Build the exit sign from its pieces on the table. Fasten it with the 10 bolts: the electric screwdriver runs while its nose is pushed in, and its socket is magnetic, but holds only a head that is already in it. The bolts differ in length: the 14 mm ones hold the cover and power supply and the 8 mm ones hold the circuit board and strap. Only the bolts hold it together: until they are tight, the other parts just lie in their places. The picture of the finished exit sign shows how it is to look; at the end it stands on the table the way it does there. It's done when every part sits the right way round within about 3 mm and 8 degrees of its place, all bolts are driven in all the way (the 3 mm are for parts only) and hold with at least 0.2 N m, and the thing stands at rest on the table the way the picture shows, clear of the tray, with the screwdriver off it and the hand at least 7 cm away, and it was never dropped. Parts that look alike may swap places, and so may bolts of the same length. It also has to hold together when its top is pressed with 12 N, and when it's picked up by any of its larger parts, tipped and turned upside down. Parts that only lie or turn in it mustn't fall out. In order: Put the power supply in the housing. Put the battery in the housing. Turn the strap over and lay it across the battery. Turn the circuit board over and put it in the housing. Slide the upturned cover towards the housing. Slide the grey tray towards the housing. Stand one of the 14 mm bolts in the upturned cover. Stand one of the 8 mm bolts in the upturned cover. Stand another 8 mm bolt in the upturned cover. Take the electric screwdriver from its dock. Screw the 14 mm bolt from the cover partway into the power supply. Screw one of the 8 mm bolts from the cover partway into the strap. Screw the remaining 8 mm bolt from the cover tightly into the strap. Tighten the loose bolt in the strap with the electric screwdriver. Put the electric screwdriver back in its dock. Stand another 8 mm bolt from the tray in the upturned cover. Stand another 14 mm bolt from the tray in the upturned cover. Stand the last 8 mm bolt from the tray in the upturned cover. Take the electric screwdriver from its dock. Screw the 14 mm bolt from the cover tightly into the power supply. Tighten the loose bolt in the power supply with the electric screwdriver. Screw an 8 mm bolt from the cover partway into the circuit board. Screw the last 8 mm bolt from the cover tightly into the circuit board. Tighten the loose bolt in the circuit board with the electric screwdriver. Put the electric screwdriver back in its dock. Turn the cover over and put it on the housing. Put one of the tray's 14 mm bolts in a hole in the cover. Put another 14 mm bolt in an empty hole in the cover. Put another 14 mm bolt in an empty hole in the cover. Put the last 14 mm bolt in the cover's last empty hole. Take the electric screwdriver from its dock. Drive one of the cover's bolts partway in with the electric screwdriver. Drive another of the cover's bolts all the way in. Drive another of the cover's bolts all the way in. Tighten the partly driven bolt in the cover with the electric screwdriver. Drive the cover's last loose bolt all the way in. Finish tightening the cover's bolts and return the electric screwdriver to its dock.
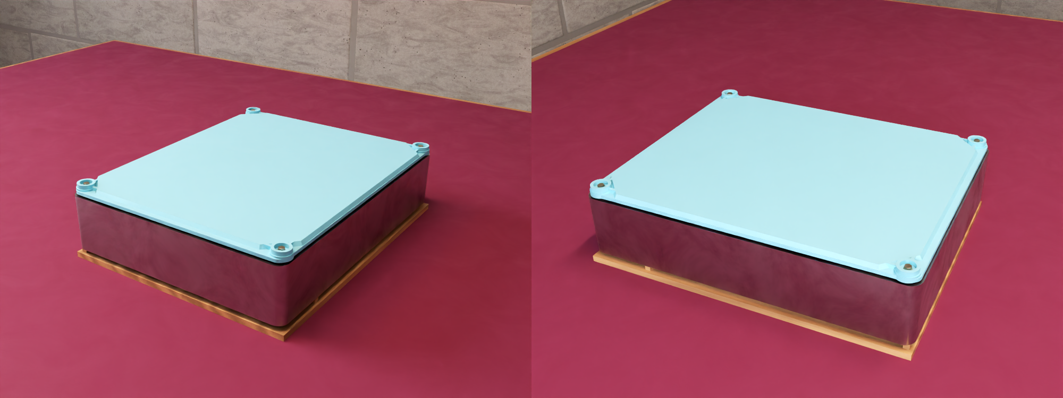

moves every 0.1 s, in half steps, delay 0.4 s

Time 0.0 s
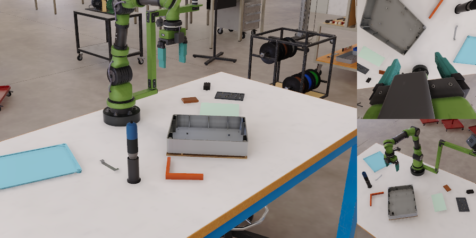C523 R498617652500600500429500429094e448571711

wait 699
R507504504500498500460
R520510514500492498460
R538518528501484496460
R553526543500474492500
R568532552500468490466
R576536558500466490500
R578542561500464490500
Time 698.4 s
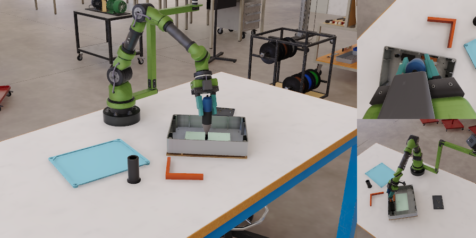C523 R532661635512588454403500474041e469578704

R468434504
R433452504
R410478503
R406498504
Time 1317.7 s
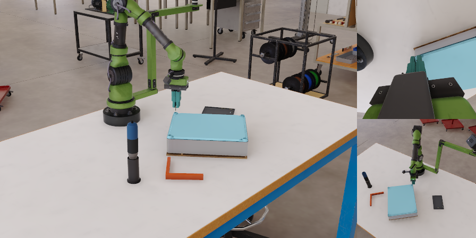C523 R501676695500600500597500474005e445571718

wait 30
R500500498
R501502494500500498500
R502506489499500496500
R502508491
R501508496500500498500
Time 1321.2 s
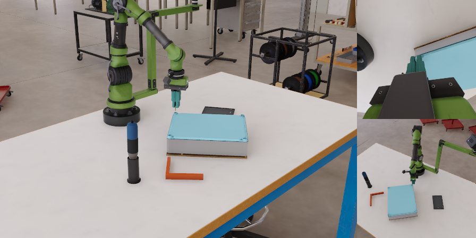C523 R501676695499600500597501474005e445571718

R502506500
hold
hold
hold
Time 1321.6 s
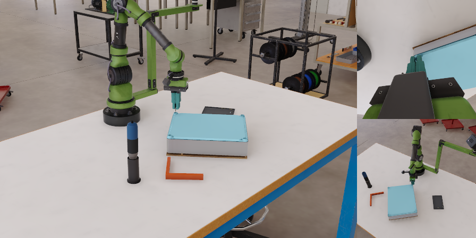C523 R502678693501600500597499474005e446571717

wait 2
R500502500
R500504500
R498506500
R500506500
R500504500
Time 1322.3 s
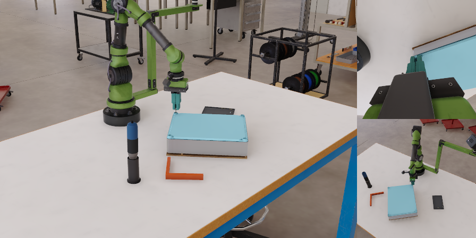C523 R502678693502600500597498474005e446571717

R500504500
R500504500
R500504500
R500504500
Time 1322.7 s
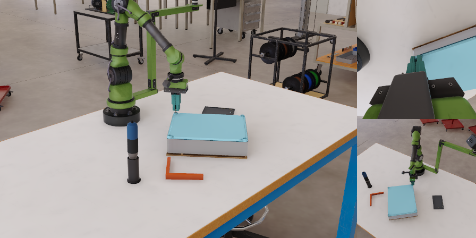C523 R502679693502600500597498474005e447571716

R500504500
hold
R500502500
hold
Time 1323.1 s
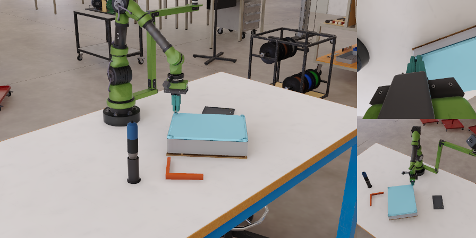C523 R502680693502600500597498474005e447571715

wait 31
R500500500500500500515
R500500500500500500508
hold
hold
hold
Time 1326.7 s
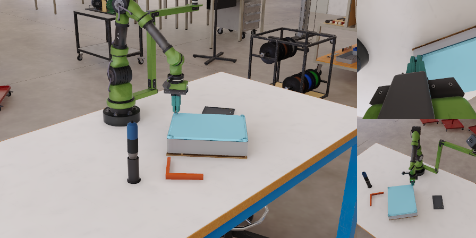C523 R502681693502600500597498474005e447571715

hold
hold
hold
hold
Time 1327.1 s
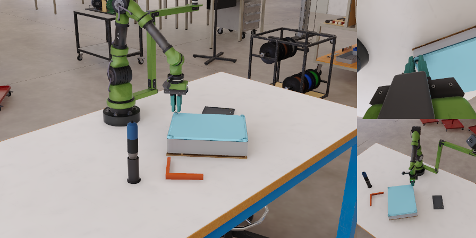C523 R502681693502600500597498474013e447571715

hold
hold
hold
hold
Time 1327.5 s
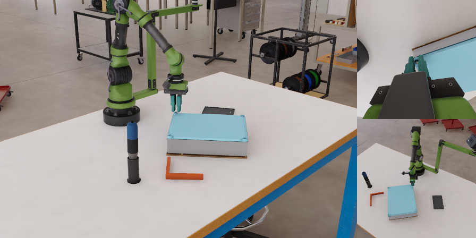C523 R502681693502600500597498474013e447571715

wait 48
R500492500
R499480502
R506472507500502500487
R522472515500504500500
R546486528500506500500
R570508543502508501500
R585524554502508501500
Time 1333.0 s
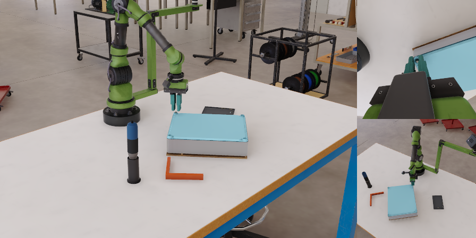C523 R502678694502600500597498474013e446571718

R588528559500510500500
R585528562500510498500
R579526565500510498500
R574526569500510500500
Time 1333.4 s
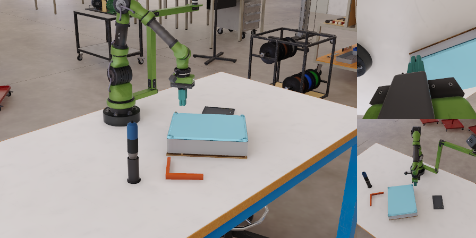C523 R513677701501600500595499469000e454573710

R569524572500510500500
R564524577500510500500
R561524582500510500500
R560524586501510498500
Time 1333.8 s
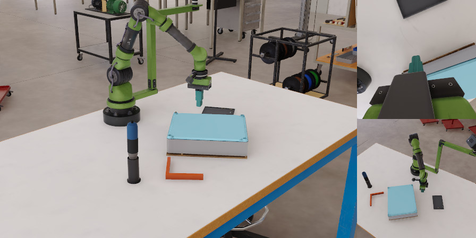C523 R531683715501600500593499462000e472579705

R556524587501508498500
R551524584500508500500
R546522580500508500500
R536516565500506500500
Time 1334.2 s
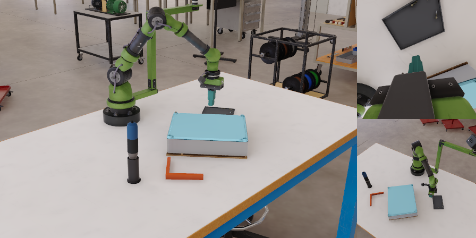C523 R545688732500600500589500455000e487587710

R528510547500504498500
R517506527
R507502511
hold
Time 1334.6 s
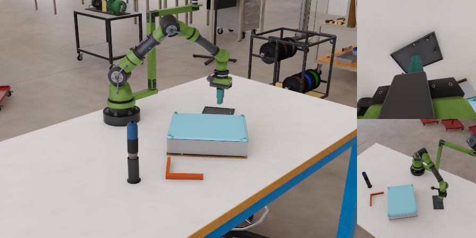C523 R555693750499600500587500450000e497597719

hold
R500500500
hold
hold
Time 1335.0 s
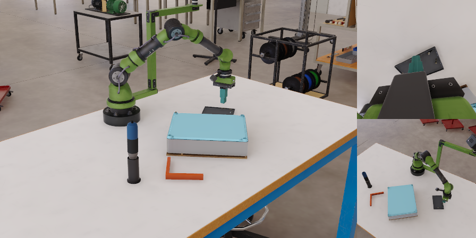C523 R558694755500600499586500449000e499599721

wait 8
R500506498
R497512497
R495518495
R495520497
R498516499
hold
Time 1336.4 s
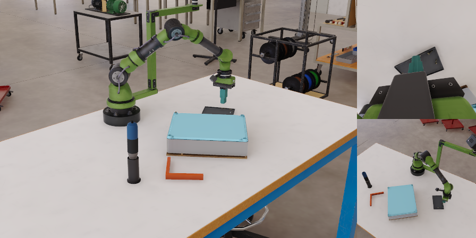C523 R558695754500600500586500449000e499599721

hold
hold
hold
hold
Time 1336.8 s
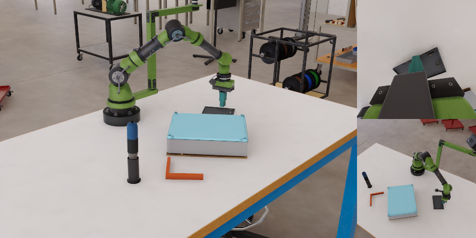C523 R558698754500600500586500449000e500600721

R500500500
R500504498
R500506498
R500506498
R500504500
R500504500
R500504500
R500504500
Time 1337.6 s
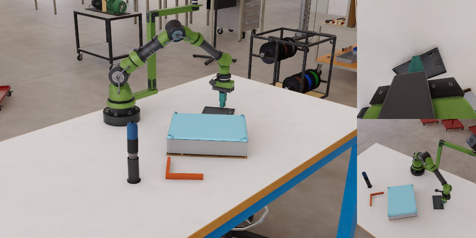C523 R557699754500600500586500449000e500600721

R500504500
R500506500
hold
R500500500
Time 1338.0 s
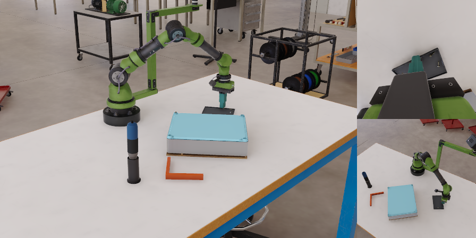C523 R557700754500600500586500449000e500600721

hold
hold
hold
hold
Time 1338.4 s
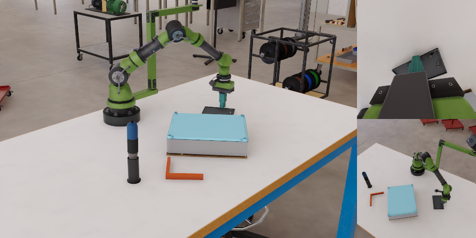C523 R557700753500600499586500449000e500600721

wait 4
R498502499
hold
R497504495
R496504493
R494504493
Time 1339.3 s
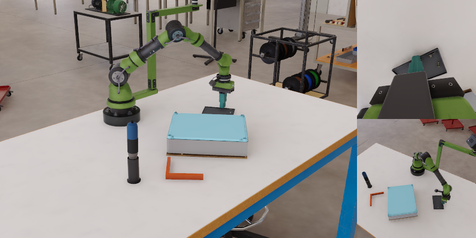C523 R557700754500600500586499449000e500600721

R495504495
R495504495
R495504495
R494502493
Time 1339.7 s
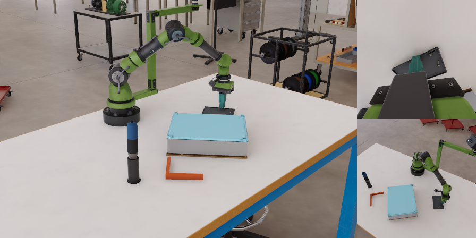C523 R557700753501600500586499449000e500600720

R494502493
R495502495
R495502495
R497504495
